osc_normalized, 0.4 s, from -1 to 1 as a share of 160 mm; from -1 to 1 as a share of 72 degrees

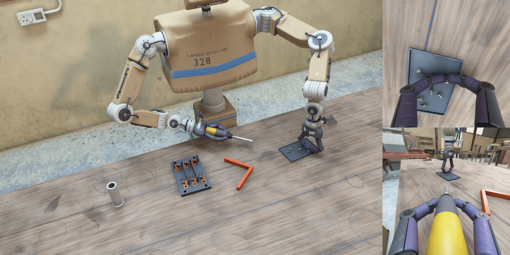R 258 -36 60, 48 84 -24, 87 -50 1, 26, tips 0 -21 146, 0 21 146. L 446 276 2, 0 0 -100, 93 36 0, 3, tips 0 10 129, 0 -9 130. Base. Camera 1372 -416 1025, -78 16 -61, 29 95 -12

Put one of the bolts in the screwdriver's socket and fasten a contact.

[0.000, 0.000, 0.000, 0.000, 0.000, 0.000, 0.82, 0.000, 0.000, 0.000, 0.000, 0.000, 0.000, -0.012, -0.009, -0.006, 0.000, 0.000, 0.000, 0.92, 0.000, 0.006, 0.006, 0.000, 0.000, 0.000, 0.000, 0.000, 0.000]
